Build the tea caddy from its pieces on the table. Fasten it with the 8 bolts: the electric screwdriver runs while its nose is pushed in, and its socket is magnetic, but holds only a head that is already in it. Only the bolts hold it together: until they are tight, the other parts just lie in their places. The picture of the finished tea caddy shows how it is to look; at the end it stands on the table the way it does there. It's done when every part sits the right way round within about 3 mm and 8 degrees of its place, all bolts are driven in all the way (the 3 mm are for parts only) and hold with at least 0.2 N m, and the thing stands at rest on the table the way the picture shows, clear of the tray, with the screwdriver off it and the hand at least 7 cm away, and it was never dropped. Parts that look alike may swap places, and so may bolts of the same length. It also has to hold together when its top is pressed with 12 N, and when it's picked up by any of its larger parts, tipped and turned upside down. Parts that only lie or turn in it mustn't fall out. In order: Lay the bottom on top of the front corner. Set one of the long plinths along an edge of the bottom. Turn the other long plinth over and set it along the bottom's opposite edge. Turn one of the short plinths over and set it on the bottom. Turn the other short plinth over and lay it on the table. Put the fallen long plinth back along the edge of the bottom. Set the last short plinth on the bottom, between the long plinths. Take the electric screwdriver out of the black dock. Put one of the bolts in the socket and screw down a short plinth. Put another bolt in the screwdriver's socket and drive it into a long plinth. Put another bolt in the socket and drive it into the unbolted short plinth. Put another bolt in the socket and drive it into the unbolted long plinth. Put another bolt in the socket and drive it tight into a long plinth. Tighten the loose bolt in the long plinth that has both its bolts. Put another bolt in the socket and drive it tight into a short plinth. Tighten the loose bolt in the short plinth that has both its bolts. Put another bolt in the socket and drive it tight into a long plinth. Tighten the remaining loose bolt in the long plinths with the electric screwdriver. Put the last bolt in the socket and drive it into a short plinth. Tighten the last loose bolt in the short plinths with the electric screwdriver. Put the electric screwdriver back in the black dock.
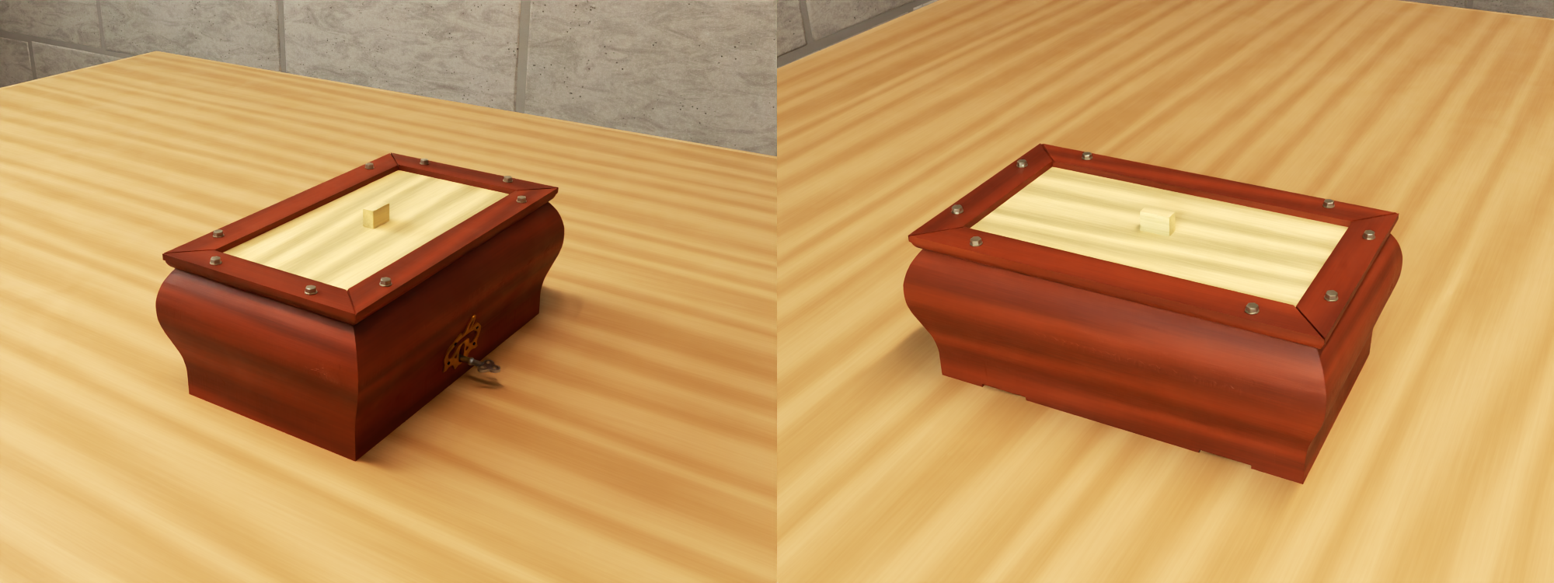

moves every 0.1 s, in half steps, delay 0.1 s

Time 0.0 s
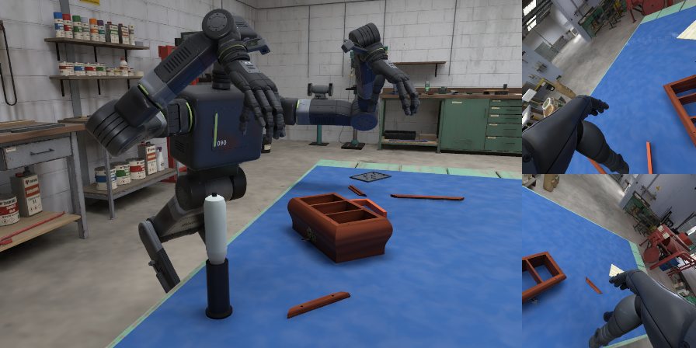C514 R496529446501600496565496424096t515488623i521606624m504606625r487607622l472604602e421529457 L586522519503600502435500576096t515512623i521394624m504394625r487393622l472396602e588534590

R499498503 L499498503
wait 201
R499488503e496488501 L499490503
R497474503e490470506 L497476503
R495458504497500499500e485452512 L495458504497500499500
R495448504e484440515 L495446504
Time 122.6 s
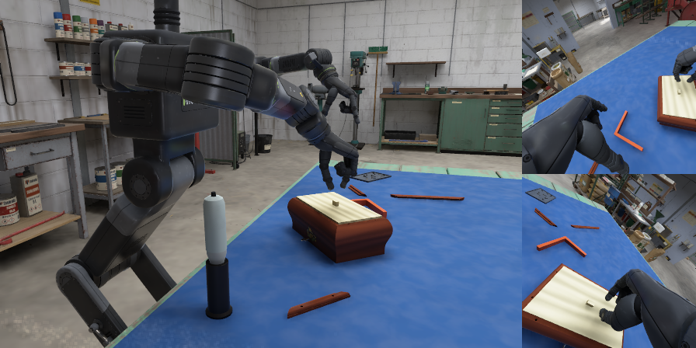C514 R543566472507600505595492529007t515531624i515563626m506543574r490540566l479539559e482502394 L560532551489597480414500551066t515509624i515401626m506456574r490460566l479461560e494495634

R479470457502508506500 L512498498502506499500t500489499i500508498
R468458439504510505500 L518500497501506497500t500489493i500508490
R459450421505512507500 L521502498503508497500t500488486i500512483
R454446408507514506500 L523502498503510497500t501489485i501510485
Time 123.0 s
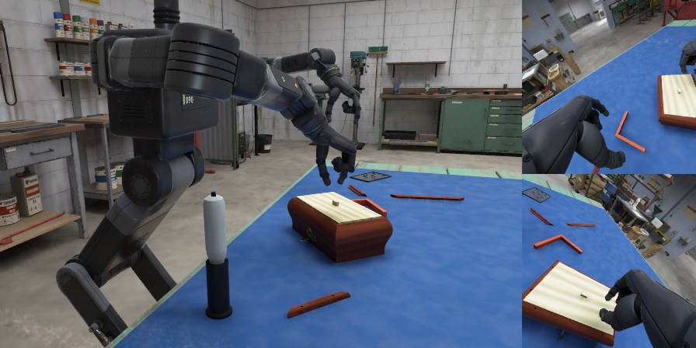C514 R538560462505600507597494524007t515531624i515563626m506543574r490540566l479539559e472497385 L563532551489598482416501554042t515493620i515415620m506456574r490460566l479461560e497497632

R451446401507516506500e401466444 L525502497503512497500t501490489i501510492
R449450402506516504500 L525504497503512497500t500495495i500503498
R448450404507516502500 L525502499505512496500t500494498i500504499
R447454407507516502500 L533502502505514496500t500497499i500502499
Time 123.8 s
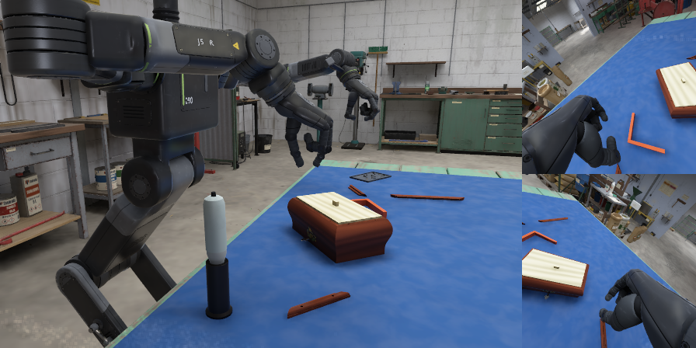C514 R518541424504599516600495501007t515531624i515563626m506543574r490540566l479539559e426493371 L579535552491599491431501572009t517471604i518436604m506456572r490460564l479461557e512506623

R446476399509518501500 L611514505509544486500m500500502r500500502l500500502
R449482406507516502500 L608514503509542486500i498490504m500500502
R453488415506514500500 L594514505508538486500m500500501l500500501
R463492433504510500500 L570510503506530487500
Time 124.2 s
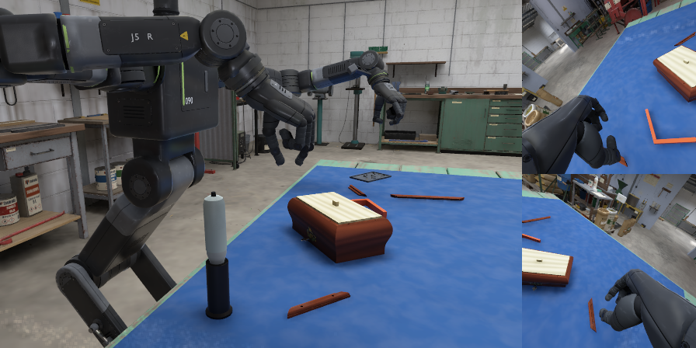C514 R507537404507598521599496488007t515531624i515563626m506543574r490540566l479539559e406495373 L600539553498600498455501590018t516477606i517430607m506456574r490460566l479461559e528510605

R473494452503508501500 L548508503505522490500
R484494476 L527504503504512494500
R492496490500502500500 L511502502
hold
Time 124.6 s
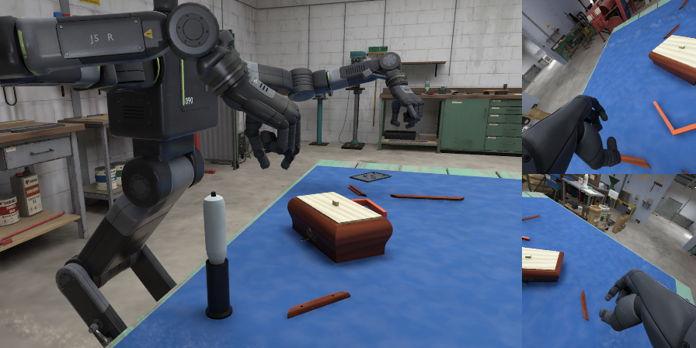C514 R502536395507597522599496484007t515531624i515563626m506543574r490540566l479539559e401496375 L609541554503600500468501595019t517477606i517429607m506456574r490460566l478461560e534509597

hold
R501498502
hold
hold
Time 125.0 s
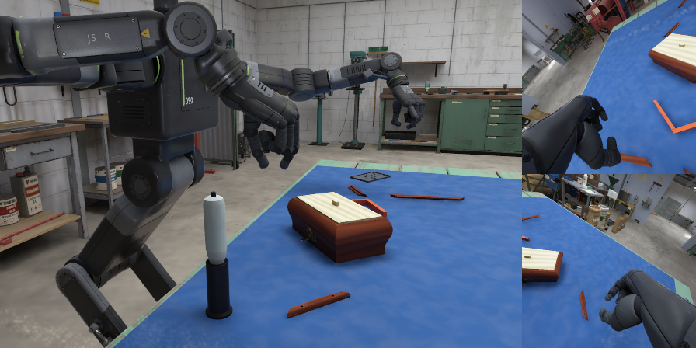C514 R503536395508597522599496483007t515531624i515563626m506543574r490540566l479539559e401496374 L609541554503600501468500595019t517477606i517429607m506456574r490460566l478461560e534509597

hold
B499502499
B498507495
L499498503 B495515489
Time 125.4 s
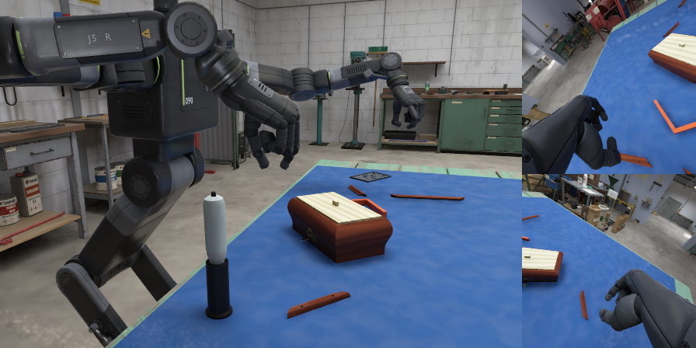C514 R502536396508597523598496483007t515531624i515563626m506543574r490540566l479539559e400496376 L609541554503600501468500595019t517477606i517429607m506456574r490460566l478461560e534509598

B491524483
B488533477
B486541472
B485547467
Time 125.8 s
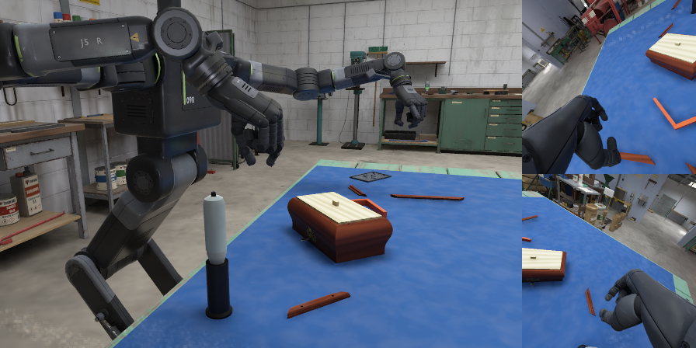C514 R495536406509597522597496476007t515531624i515563626m506543574r490540566l479539559e392496393 L612541557503600501475500597019t517477606i517429607m506456574r490460566l478461560e540509606

B483552463
B481558459
B480562457
B480564455
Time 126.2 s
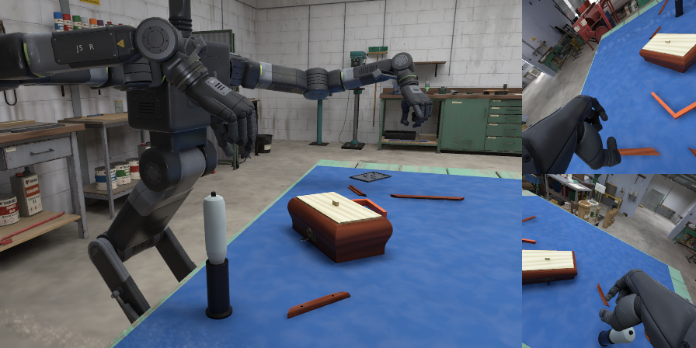C514 R483536426512597521594496465007t515531624i515563626m506543574r490540566l479539559e380496426 L618541562503600500487500599019t517477606i517429607m506456574r490460566l478461560e553509619

B479566454
B479567452
B479566453
B480564455
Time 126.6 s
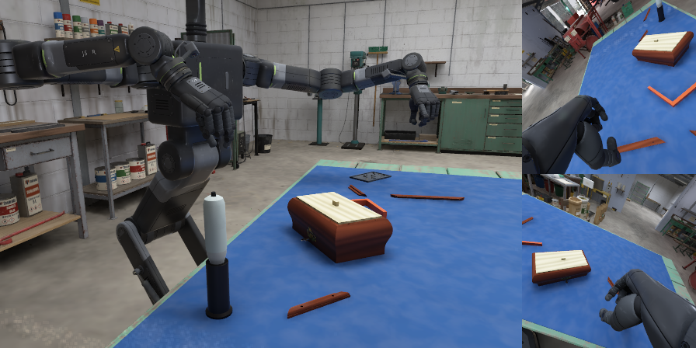C514 R473536451515597519588496452007t515531624i515563626m506543574r490540566l479539559e371496465 L626541566503600500501500600019t517477606i517429607m506456574r490460566l478461560e569509632

B480561457
B482556461
B483551464
B485545469
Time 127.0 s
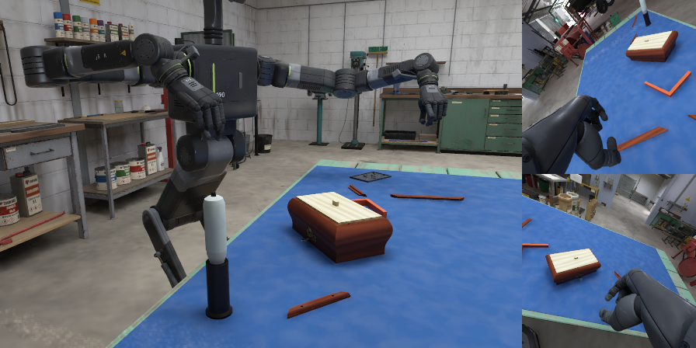C514 R468536474517597516581496442007t515531624i515563626m506543574r490540566l479539559e368496499 L634541570503600499513501599019t517477606i517429607m506456574r490460566l478461560e585509641

B487539473
B490530479
B493521484
B495513490
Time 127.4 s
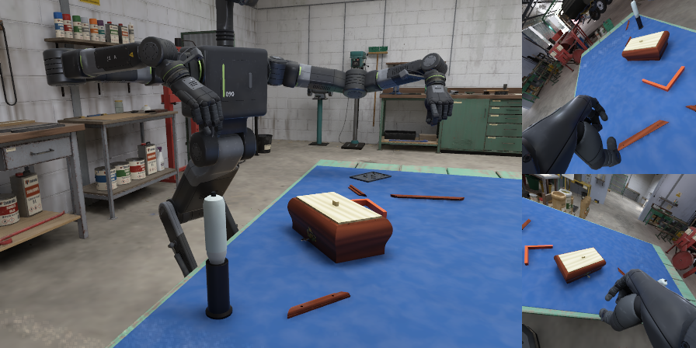C514 R467536487518597515577496436007t515531624i515563626m506543574r490540566l479539559e368496519 L638541571503600499519501598019t517477606i517429607m506456574r490460566l478461560e594509646

hold
hold
hold
hold
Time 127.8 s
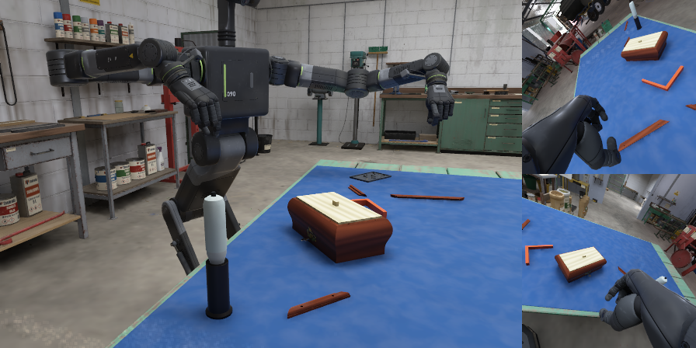C514 R466536487518597516577496436007t515531624i515563626m506543574r490540566l479539559e368496521 L638541570503600499520500598019t517477606i517429607m506456574r490460566l478461560e595509646

hold
hold
hold
hold
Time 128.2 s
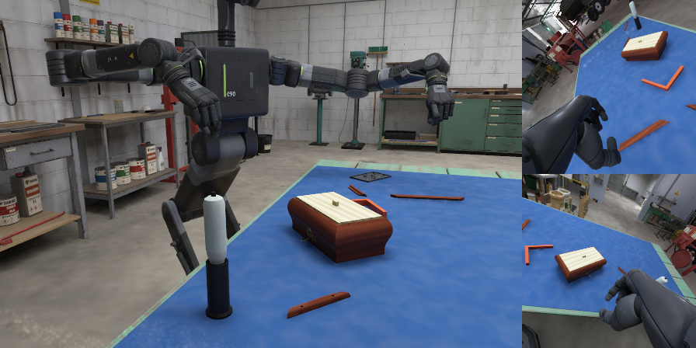C514 R466536487518597515577496436007t515531624i515563626m506543574r490540566l479539559e368496521 L638541571503600499520500598019t517477606i517429607m506456574r490460566l478461560e595509646

hold
hold
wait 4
L501498502
L502498506
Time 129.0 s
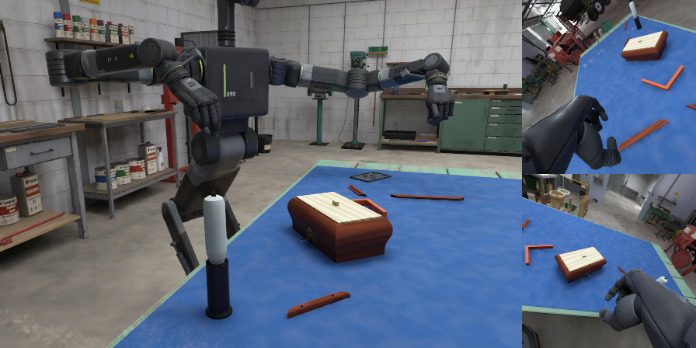C514 R466536487518597516577496436007t515531624i515563626m506543574r490540566l479539559e368496521 L638541571503600499520500598019t517477606i517429607m506456574r490460566l478461560e595509646

L503498507
L503498507
L500500506
hold
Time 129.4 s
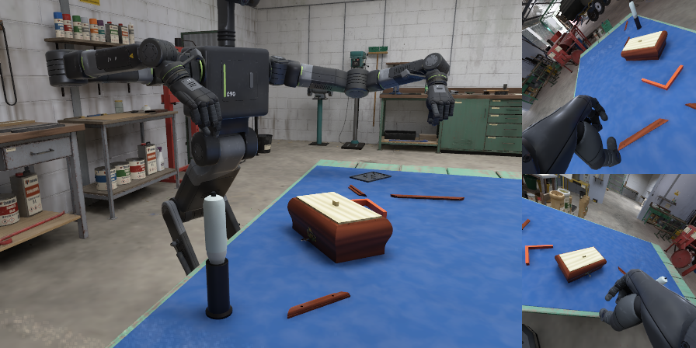C514 R466536487518597516577496436007t515531624i515563626m506543574r490540566l479539559e368496521 L639541572503600499520500598019t517477606i517429607m506456574r490460566l478461560e595509647

hold
hold
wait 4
R500506500 L501506502e499516496
R500518500e502518499 L501520502e499538492
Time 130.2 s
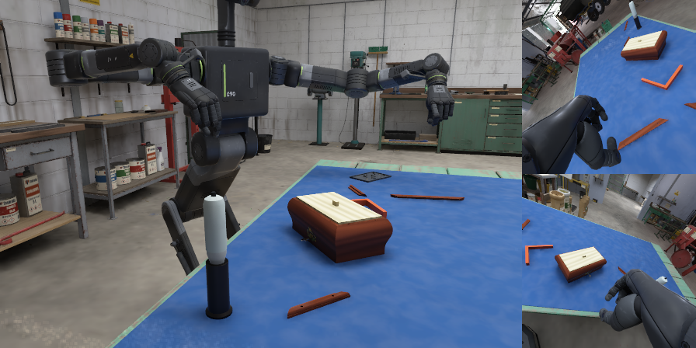C514 R466537487518597515577496436007t515531624i515563626m506543574r490540566l479539559e368496521 L639541572503600499520500598019t517477606i517429607m506456574r490460566l478461560e595510647

R500536500e502532499 L500536500e501558491
R500548500e500546500 L499548498e503572492
R500560500e501556497 L500558500e503584492
R500562500500500500500e502562499 L500566500e507592495
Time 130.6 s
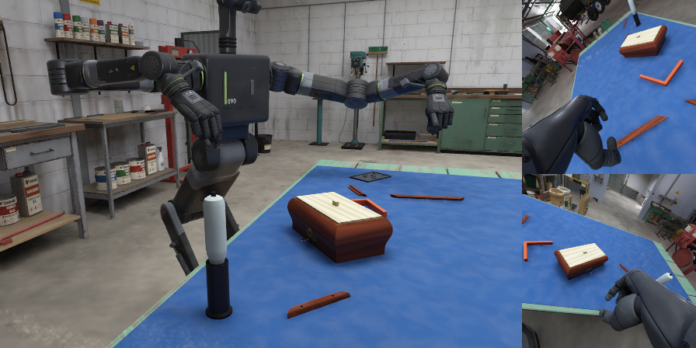C514 R466547487518597516577496436007t515531624i515563626m506543574r490540566l479539559e368505520 L639551572503600499520500598019t517477606i517429607m506456574r490460566l478461560e595525645

R498566501e502562499 L500568500e511596496
R499570503e500562500 L498570501501500502500e514600497
R499568503e501556502 L500566500e520600501
R500558500e501546502 L500558500e525596503
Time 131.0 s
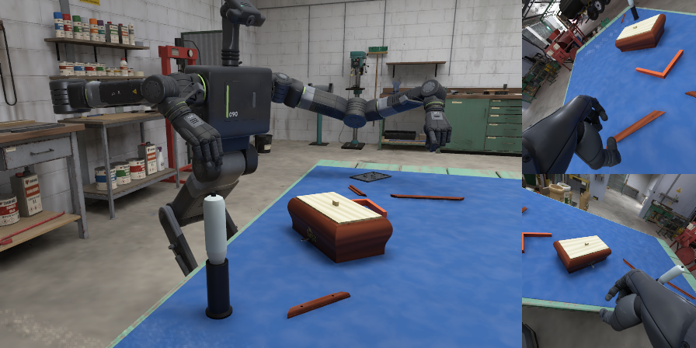C514 R466561487518597516577497436007t515531624i515563626m506543574r490540566l479539559e368517520 L639566572503600499520501598019t517477606i517429607m506456574r490460566l478461560e594542643

R498548501e501534504 L500548500e527588504
R499536503 L500532500e527576504
R499520503e501506508 L501516502500502500500e526558505
R499502503 L499500503e521536505
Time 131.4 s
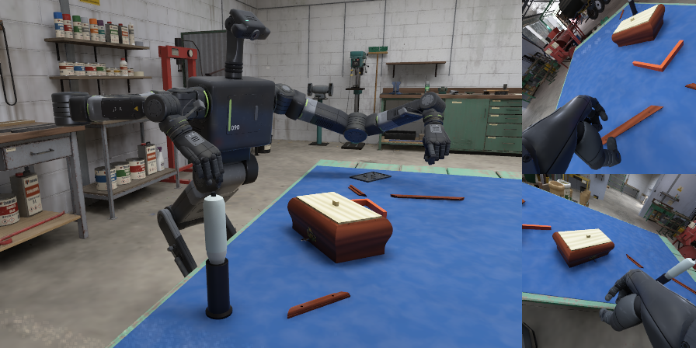C514 R466570487518597516577497436007t515531624i515563626m506543574r490540566l479539559e368525521 L639574572503600499520501598019t517477606i517429607m506456574r490460566l478461560e596555643

Re501472508 L499494503
R500482504 L498494501500500500500
hold
L499500503
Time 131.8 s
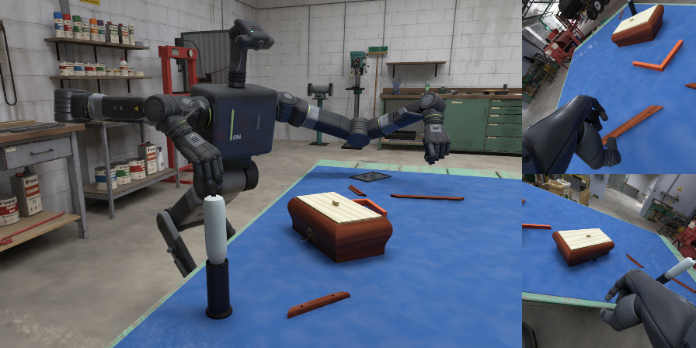C514 R466568488517597516577497436007t515531624i515563626m506543574r490540566l479539559e368521522 L639573572503600499520501598019t517477606i517429607m506456574r490460566l478461560e598557643

hold
hold
hold
L501500502
L506502500
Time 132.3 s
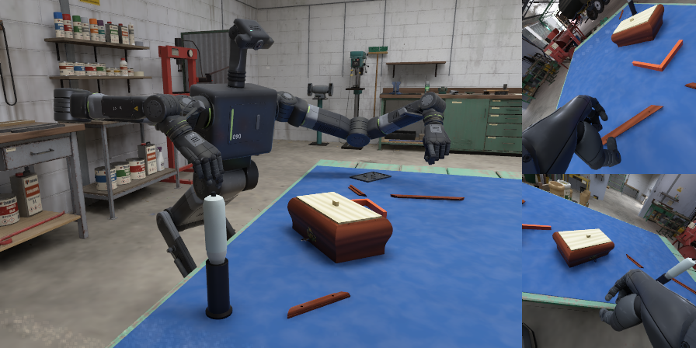C514 R466569487517597516577497436007t515531624i515563626m506543574r490540566l479539559e368521522 L639573572503600499520501598019t517477606i517429607m506456574r490460566l478461560e598557643

L514506497
L526512490
L537518484
L542522482501500497500
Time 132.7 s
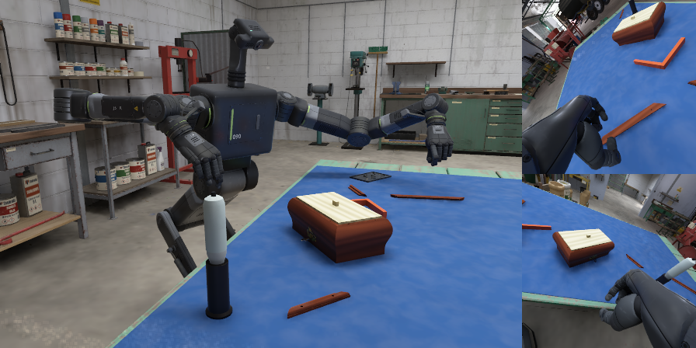C514 R466569487517597516577497436007t515531624i515563626m506543574r490540566l479539559e368521522 L643575571503600499520501598019t517477606i517429607m506456574r490460566l478461560e598556638

L540520482
L532514488
L519510493
L508504499
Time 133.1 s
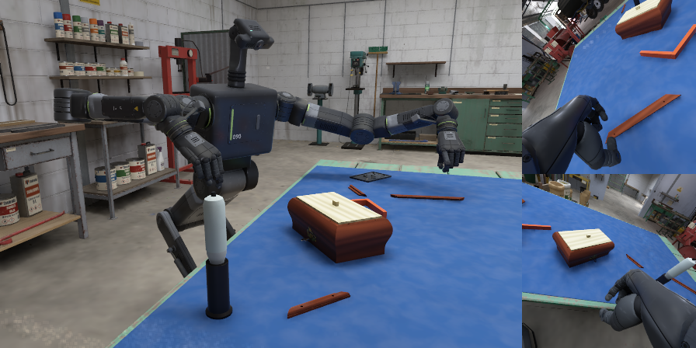C514 R466569487517597516577497436007t515531624i515563626m506543574r490540566l479539559e368521522 L650579567503600499520500598019t517477606i517429607m506456574r490460566l478461560e599552630

L503500501
hold
hold
hold
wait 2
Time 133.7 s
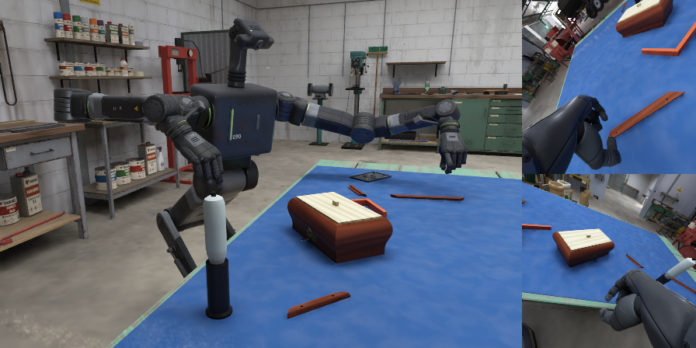C514 R466569487517597516577497436007t515531624i515563626m506543574r490540566l479539559e368521522 L651580567504600499520500598019t517477606i517429607m506456574r490460566l478461560e599552630

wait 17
L496502500
L489508500498500501500
L477520496
L464530490496500501500
L453544490494500502500
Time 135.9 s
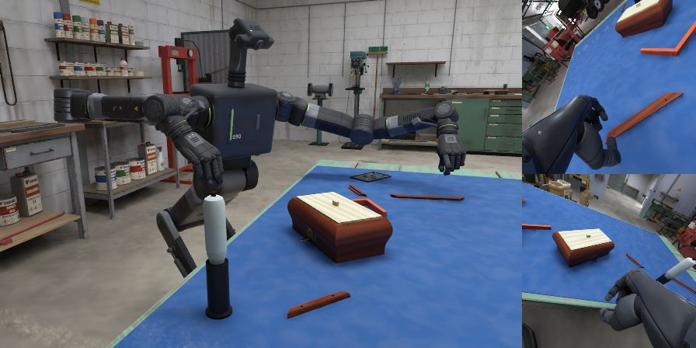C514 R466569487517597516577497436007t515531624i515563626m506543574r490540566l479539559e368521522 L648583566503600499520501598019t517477606i517429607m506456574r490460566l478461560e598557633

L448554494492498501500
L452556499
L466546500496500501500
L480532499496500501500
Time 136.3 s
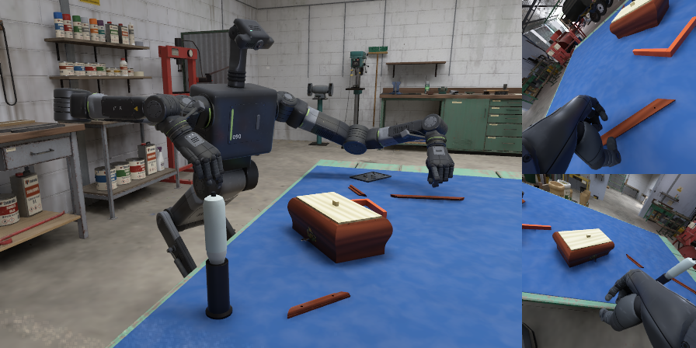C514 R466569487517597516577497436007t515531624i515563626m506543574r490540566l479539559e368521522 L639594565503600495519505598019t517477606i517429607m506456574r490460566l478461560e594567640

L490520497
L496510500
hold
hold
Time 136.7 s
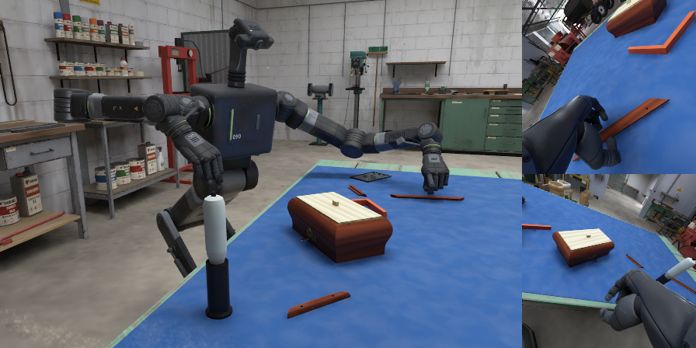C514 R466569487517597516577497436007t515531624i515563626m506543574r490540566l479539559e368521522 L637598564502600493519506598019t517477606i517429607m506456574r490460566l478461560e593569641

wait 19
L500500500
L498502501
L497504499
L496508500
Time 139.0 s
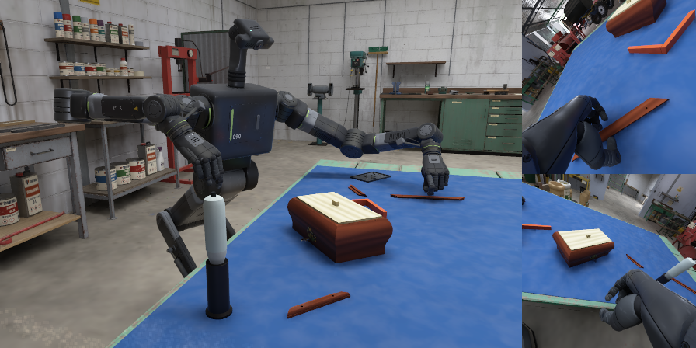C514 R466569487517597516577497436007t515531624i515563626m506543574r490540566l479539559e368521522 L637598564502600493519506598019t517477606i517429607m506456574r490460566l478461560e593569641

L497510499
L498510501
L500510500
L499510498
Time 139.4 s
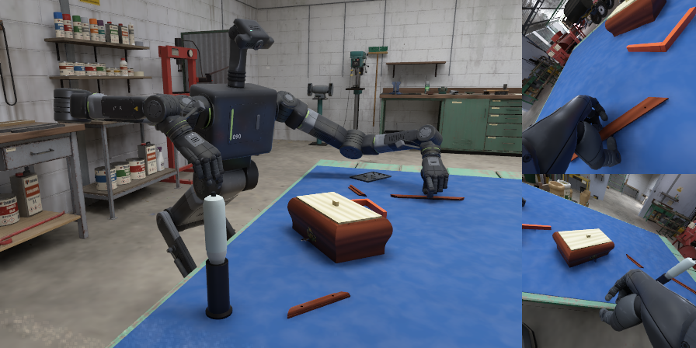C514 R466569487517597516577497436007t515531624i515563626m506543574r490540566l479539559e368521522 L637600564502600493519506598019t517477606i517429607m506456574r490460566l478461560e592570641

L500508500
L501508502
L499510503
L499498503t500500501
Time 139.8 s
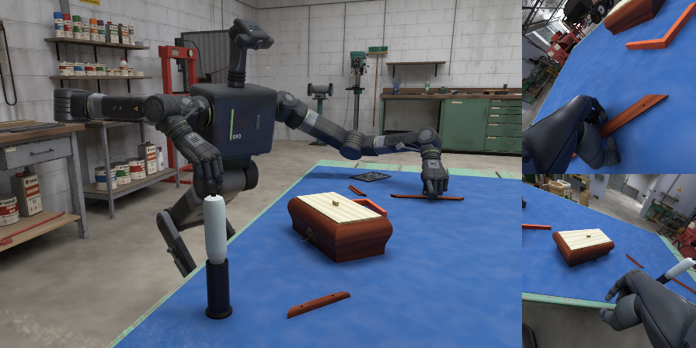C514 R466569487517597516577497436007t515531624i515563626m506543574r490540566l479539559e368521522 L637602564503600493519506598019t517477606i517429607m506456574r490460566l478461560e592571641

hold
hold
hold
hold
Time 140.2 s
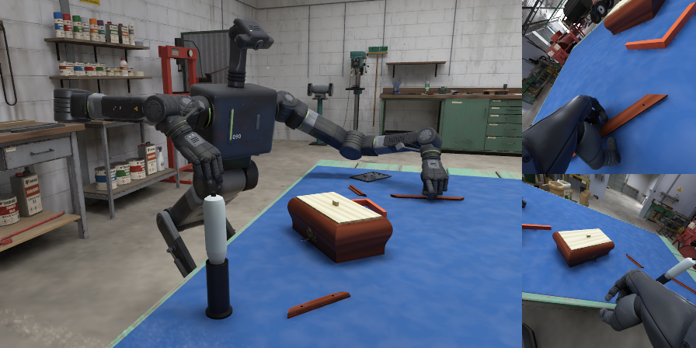C514 R466569487517597516577497436007t515531624i515563626m506543574r490540566l479539559e368521522 L637602564503600493519506598019t517477607i517429607m506456574r490460566l478461560e592571641

hold
hold
hold
hold
hold
Lt501501500
hold
hold
hold
Lt500500501
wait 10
Lt500497500i500503500
Lt501495500i501505500
hold
Li500505500
Lt500498500i500505500
